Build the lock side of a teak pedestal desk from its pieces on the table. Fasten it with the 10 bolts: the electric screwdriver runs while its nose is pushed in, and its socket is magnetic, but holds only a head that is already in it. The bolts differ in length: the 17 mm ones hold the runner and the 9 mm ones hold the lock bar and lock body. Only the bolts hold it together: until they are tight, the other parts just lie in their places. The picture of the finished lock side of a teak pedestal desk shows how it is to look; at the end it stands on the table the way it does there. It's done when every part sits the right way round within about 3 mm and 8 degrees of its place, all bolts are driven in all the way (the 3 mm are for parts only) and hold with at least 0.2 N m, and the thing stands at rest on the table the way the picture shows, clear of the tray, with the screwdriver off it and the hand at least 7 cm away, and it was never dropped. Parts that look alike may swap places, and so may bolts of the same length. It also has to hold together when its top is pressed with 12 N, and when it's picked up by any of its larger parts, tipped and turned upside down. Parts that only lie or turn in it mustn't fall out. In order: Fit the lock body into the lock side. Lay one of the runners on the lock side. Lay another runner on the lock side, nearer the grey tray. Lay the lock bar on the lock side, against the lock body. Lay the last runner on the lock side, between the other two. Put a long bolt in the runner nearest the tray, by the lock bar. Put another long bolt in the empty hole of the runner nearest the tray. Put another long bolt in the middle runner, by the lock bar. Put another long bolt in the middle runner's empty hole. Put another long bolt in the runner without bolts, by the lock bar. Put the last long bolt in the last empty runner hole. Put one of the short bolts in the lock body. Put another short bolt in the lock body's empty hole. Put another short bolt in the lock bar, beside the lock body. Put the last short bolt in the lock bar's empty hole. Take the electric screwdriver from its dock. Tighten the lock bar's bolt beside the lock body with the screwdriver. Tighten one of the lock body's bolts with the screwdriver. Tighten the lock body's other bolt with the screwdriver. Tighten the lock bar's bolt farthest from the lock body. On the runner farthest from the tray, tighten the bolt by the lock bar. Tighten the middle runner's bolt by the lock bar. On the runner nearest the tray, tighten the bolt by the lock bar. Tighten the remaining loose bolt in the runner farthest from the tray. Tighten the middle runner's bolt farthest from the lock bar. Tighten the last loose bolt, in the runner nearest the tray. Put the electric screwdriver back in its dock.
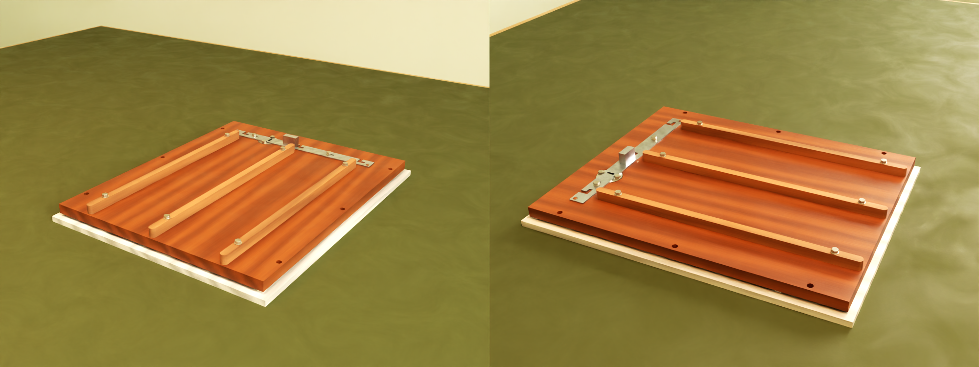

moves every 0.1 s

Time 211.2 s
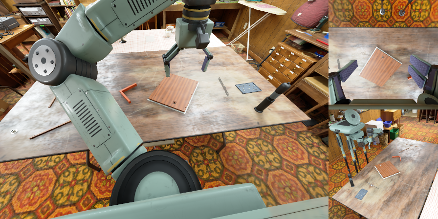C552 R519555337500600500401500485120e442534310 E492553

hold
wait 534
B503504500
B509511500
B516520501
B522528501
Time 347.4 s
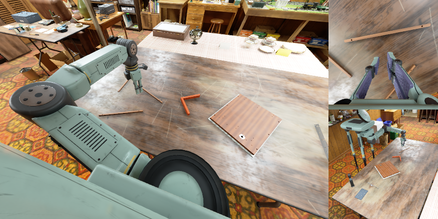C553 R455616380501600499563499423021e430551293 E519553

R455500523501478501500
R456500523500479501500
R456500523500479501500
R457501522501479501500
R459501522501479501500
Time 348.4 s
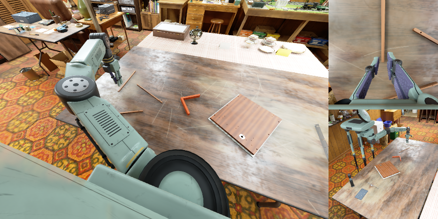C553 R421617397500600500595500470021e438558308 E519553

hold
hold
hold
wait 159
R500501500
R500505500
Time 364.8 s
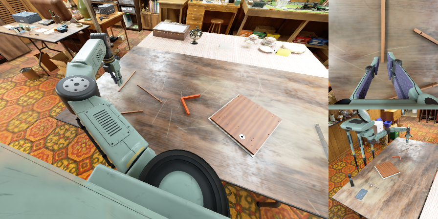C553 R421617397499600500595500470021e438558308 E519553

R500510501
R499517502
R499520502
R500520502
R500517502
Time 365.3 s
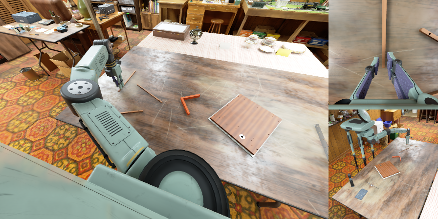C553 R421625398500600500595500470021e438562309 E519553

R500512501
R500506500
hold
hold
hold
R500500500
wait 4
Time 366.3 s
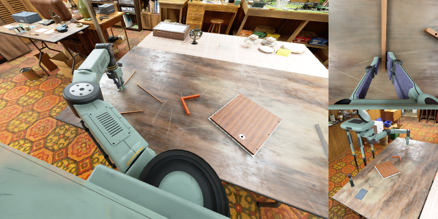C553 R421628398499600500595500470021e438563309 E519553

R500500500500500500479
hold
hold
hold
hold
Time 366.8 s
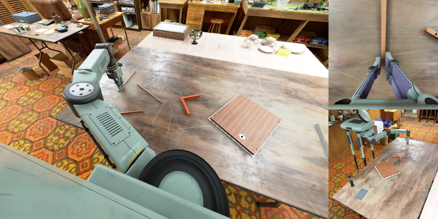C553 R421628398499600500595500470009e438563309 E519553

hold
hold
hold
hold
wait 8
R500498500
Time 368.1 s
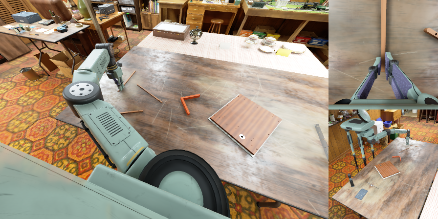C553 R421628398499600500595500470009e438563309 E519553

R500493500
R500485500
R501474500
R505470497500501500500
R514475492501502502500
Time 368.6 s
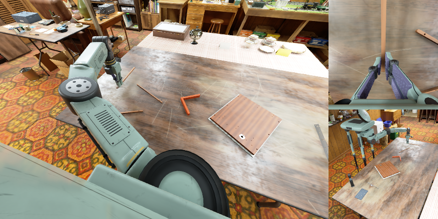C553 R422619398499600500595501470009e438559308 E519553

R524484487501503503500
R534492481501504504500
R542497476502505505500
R545500473502505506500
R546500472502505506500
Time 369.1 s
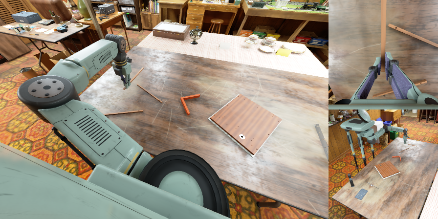C553 R441614387489599504592511463009e432549295 E519553

R545500472502505505500
R544500472502505505500e495495487
R542499473502505505500
R542501475502505505500e497506497
R544500475502505505500e499506503
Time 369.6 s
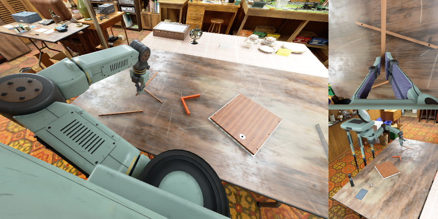C553 R464614373480597510586523455009e430544289 E519553

R547501475503505505500
R545500475503505506500e507497511
R545501474503505506500e506507515
R545501473503505505500
R544500472503505505500
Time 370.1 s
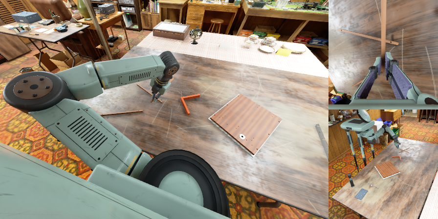C553 R488614359471594519579535449009e433545295 E519553

R543499472503506505500
R544499473504506505500
R544500474504505505500e530492531
R546502474503505505500
R546502474503505505500
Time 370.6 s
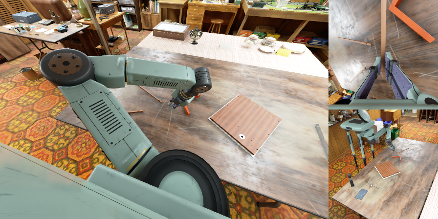C553 R512614345464589529569546445009e447540310 E519553

R545501474504505505500
R545500473504505505500
R544500473504505505500
R544500473504505505500
R543499473504505504500
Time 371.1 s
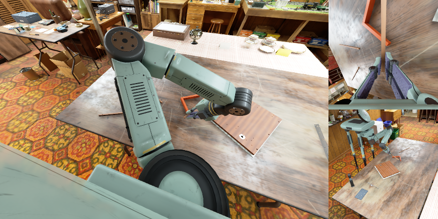C553 R536615331459582539559557443009e478535327 E519553

R542499473504505504500
R543500473505505504500
R544501473505505504500
R544501473505506505500e571507500
R542501474506505505500e569503492
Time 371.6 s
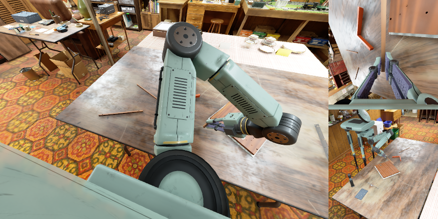C553 R558614317456575550548567443009e515535331 E519553

R537503478507504505500
R525506485509503507500
R513510491511502509500
R505513496513501510500e546509483
R502514497514501511500e546505478
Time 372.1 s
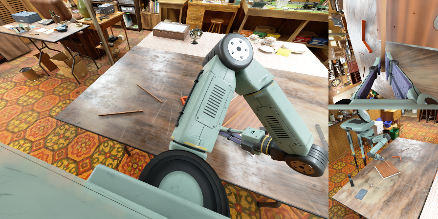C553 R570618310449557564535582455009e544539324 E519553

R500513498514501510500e544503473
R500512498513500509500e539503473
R500509499510500507500e528503478
R500505500505500504500
R500502500
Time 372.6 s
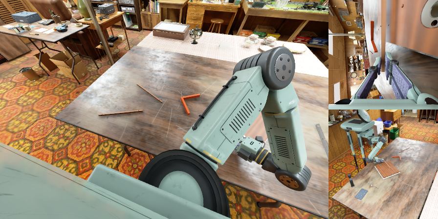C553 R570623310442534574521594473009e562540313 E519553

R500501500500500500500e503499498
hold
hold
hold
hold
hold
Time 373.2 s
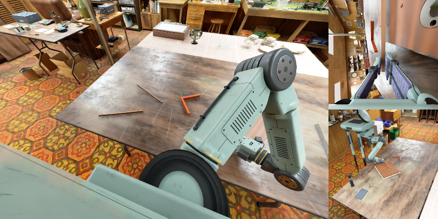C553 R570624310442534574521594473009e562541313 E519553

R500500500
R500501500
R500502500
R500503500
R500503500
R500502500
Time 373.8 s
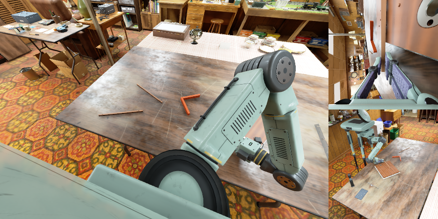C553 R570625310442534574521594473009e563541313 E519553

R500502500
R500503500
R500500500
hold
hold
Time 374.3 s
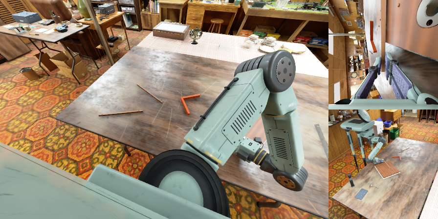C553 R570625310442534574521594473009e563541313 E519553

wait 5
R500500500500500500514
R500500500500500501512
hold
R500500500500500500500
hold
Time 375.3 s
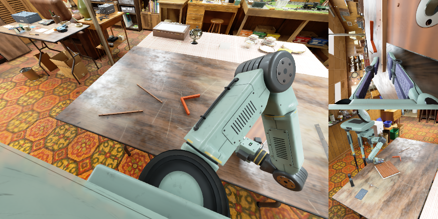C553 R570625310442534574520594473021e563542313 E519553

hold
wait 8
R501499499499500499500
R501498499497500498500
R501496499493500495500
R501493499490500492500
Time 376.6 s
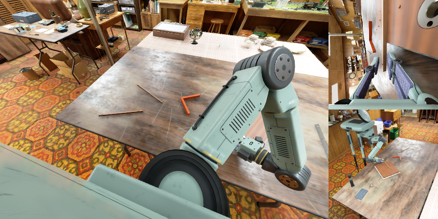C553 R571624309443540572524592469021e560539314 E519553

R501490499487500490500
R502490500486500490503e464482515
R507489504484500488500e455493524
R514487511482500487500e448501529
R522486520479499484495e442505529
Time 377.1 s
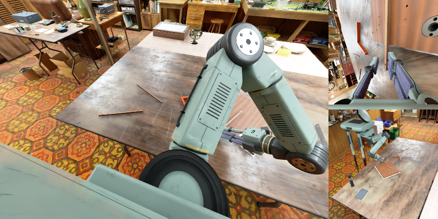C553 R574619311455568558541573446024e539532323 E519553

R528488527477500483500e440519530
R531491532476500482500
R532493535475500481500
R532495534476500481500
R530497531478500482500e472534515
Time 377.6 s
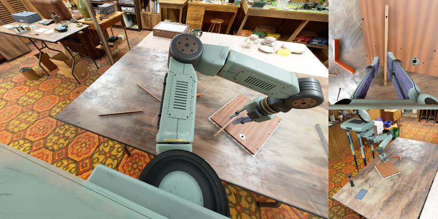C553 R590613327483596521559527424020e513543335 E519553

R525499525482500485500
R518500517487500489500
R511501509493501494500
hold
R501501501499500499500
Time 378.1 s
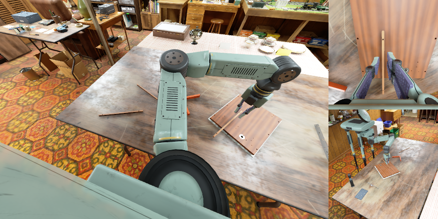C553 R598613335499600500561501421020e508554338 E519553

R500500500
hold
hold
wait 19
R499501499
R495504497
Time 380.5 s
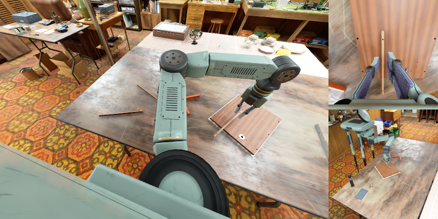C553 R598613335500600500561500421020e507554338 E519553

R489508493
R481512486
R477516482
R479518484
R484517488
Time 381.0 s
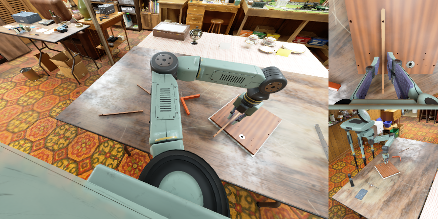C553 R589620328500600500561500421020e499556339 E519553

R492513494
R498508498
R500504500
hold
hold
R500500500
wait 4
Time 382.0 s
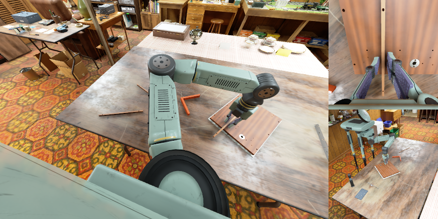C553 R587624327500600500561500421020e497558339 E519553

R500500500500500500480
hold
hold
hold
hold
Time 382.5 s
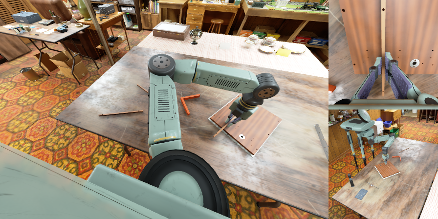C553 R587624327500600500561500421007e497558339 E519553

hold
hold
hold
hold
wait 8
R500499500
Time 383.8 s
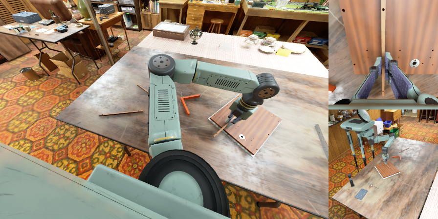C553 R587624327500600500561500421006e497558339 E519553

R500495500
R500491502
R504486507
R510485513
R517490523
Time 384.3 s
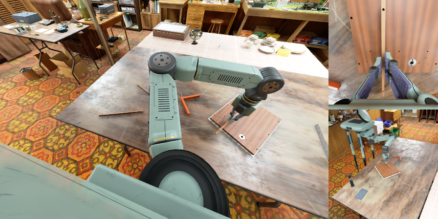C553 R588620329500600500561500421006e498556338 E519553

R522495531
R525499535
R527500537501500500500
R526502535
R523505532501500500500
